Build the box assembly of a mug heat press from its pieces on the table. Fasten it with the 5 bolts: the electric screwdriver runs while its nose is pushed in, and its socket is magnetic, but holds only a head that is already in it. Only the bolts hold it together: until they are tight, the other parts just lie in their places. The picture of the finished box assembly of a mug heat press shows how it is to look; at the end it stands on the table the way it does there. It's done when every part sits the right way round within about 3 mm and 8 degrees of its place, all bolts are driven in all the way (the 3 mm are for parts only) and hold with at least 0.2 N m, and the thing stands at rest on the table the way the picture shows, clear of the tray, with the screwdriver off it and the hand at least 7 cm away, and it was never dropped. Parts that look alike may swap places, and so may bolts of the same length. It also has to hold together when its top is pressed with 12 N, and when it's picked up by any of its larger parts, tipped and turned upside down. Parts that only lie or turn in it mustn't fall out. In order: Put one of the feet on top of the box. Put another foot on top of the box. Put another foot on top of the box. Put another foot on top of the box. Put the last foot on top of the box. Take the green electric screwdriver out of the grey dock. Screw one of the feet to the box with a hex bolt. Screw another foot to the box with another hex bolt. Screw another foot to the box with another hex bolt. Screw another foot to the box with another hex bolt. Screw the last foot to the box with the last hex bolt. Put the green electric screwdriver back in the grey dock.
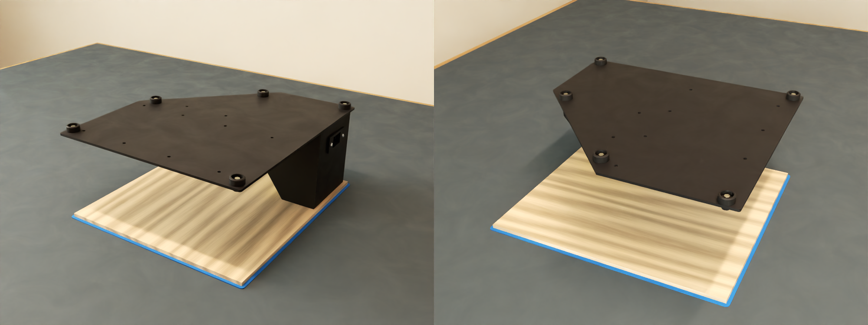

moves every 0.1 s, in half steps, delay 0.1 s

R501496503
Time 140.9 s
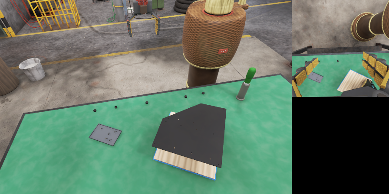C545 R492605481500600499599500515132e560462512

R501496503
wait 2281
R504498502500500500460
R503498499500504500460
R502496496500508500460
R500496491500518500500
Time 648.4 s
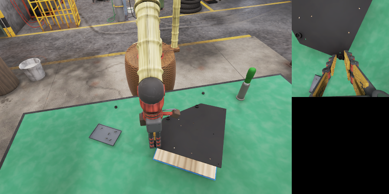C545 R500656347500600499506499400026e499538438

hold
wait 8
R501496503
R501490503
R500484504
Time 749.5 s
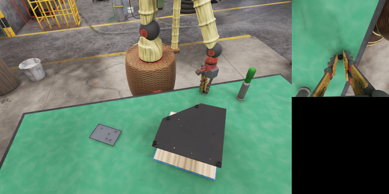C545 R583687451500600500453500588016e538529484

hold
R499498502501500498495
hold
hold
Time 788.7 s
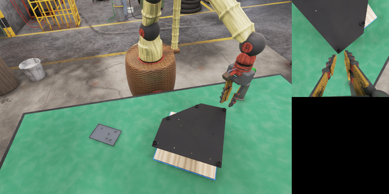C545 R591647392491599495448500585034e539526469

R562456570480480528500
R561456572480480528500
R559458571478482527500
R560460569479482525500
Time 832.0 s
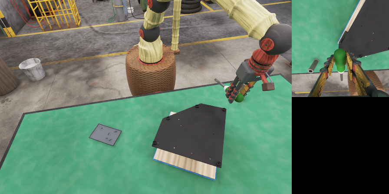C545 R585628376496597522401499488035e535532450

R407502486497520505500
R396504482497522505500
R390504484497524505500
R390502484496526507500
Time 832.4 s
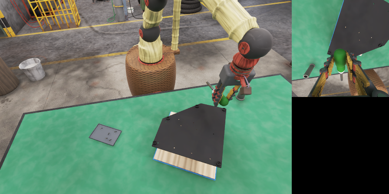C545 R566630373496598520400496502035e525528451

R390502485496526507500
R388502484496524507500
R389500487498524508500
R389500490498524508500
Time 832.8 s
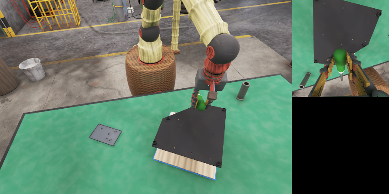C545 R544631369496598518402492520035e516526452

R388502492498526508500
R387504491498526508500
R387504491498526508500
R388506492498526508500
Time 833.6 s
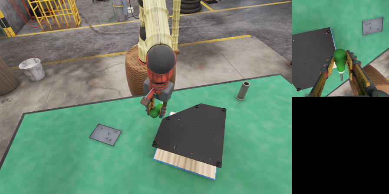C545 R499635365494598518417485554035e499526450

R394518502500528509500
R393522503500526509500
R391522507501526507500
R389522508501528507500
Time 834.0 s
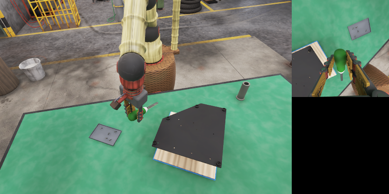C545 R477640365492598519430481569035e491529448

R391522509502528508500
R393524508501528510500
R398526508501528510500
R397526510501530510500
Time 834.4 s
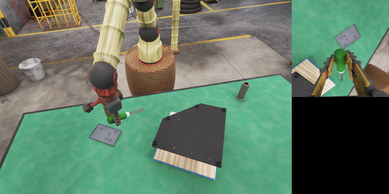C545 R454646366492597522446477581035e481533444

R398524511502530508500
R398524511502530508500
R400522512502530508500
R400524512502530508500
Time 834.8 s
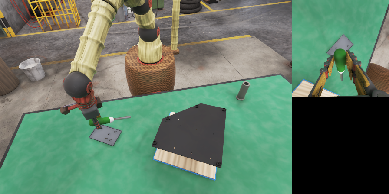C545 R432652368492596525466473590035e470540440

R399526513502532508500
R403528515504532509500
R414530515505528507500
R432530513503522506500
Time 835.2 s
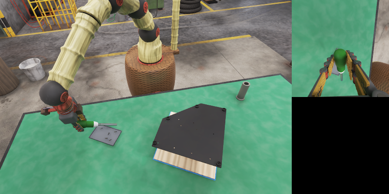C545 R412658370493595530489470595035e459549436

R459526509503516504500
R481522506501508503500
R498516504
R505510503
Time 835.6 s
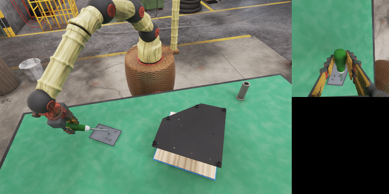C545 R403665372494595532499468595035e455554434

R505504503
hold
R502496501498502499500
hold
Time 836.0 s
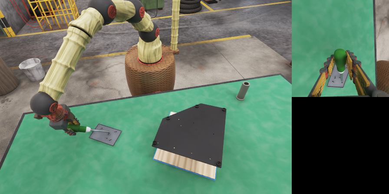C545 R404666372494595532498468595035e455555434

hold
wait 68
R503494504
R508496507
R514498508
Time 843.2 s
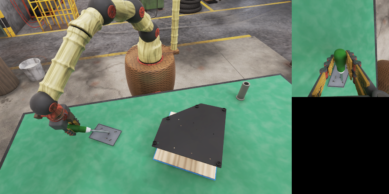C545 R404666372494595531499469595035e455554434

R522502510
R524504511
R522506510
R518502505
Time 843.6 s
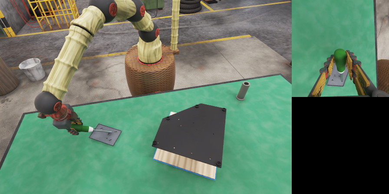C545 R408668373494595531499469595035e457553435

R517500502
R516500504
R516498504
R518496505
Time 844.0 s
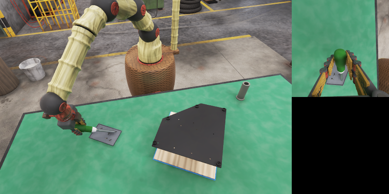C545 R411669374494595531499469595035e458552435

R519494503
R519494503
R516496504
R513496505
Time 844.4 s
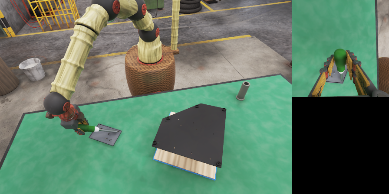C545 R414669374494595531499469595035e460551435

R511496506504502502500
R507494504508504502500
R505494503512506502500
R504494500510506503500
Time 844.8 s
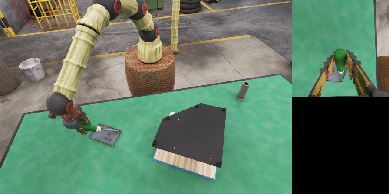C545 R416669374494594535501465594035e460553433

R504494502498500499500
R503492504484492496500
R503490506475488496500
R504490505475486496500
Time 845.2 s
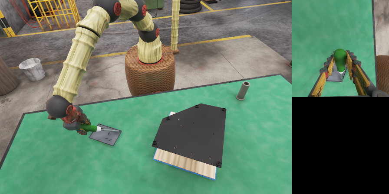C545 R416669374494595531499469595035e461549437

R504490502484490496500
R500492500
R496492500
R491490500
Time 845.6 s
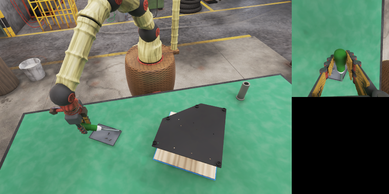C545 R416668374494597522493478597035e461546440

R484484500
R479482500
R479486497
R485492499
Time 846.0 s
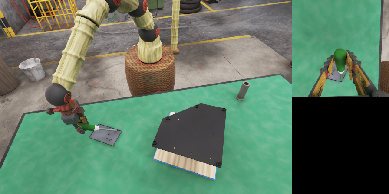C545 R412666374494597522493478597035e460546440

R494494499
hold
R502492501
hold
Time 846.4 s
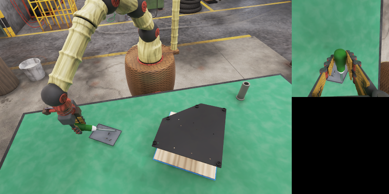C545 R411666373494597522493478597035e459546439

hold
hold
hold
hold
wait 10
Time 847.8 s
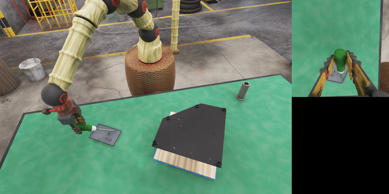C545 R411666373494597522493478597035e459547439

hold
hold
hold
hold
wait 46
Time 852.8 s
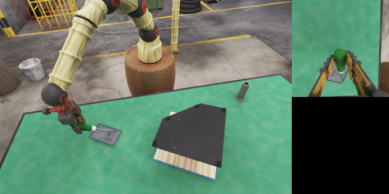C545 R411666373494597522493478597035e459547439

hold
hold
hold
hold
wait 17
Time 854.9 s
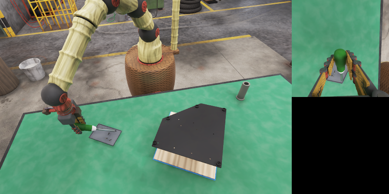C545 R411666373494597522493478597035e459547439

hold
hold
hold
hold
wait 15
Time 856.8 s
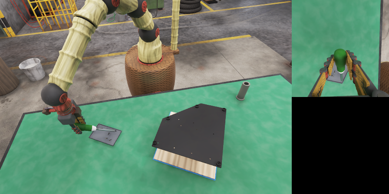C545 R411666373494597522493478597035e459547439

hold
hold
hold
hold
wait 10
